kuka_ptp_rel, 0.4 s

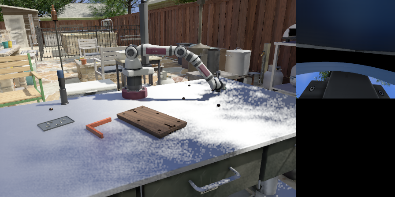R joints -54 84 55 70 74 23, 165 595 12, -54 76 -35, -82 -58 0, 25. Camera 1343 -471 444, -88 37 -31, 40 92 -3

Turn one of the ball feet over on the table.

PTP_REL {A1 -0.05, A2 -0.06, A3 0.17, A4 0.08, A5 0.00, A6 -0.04}
GRIP(16.8)
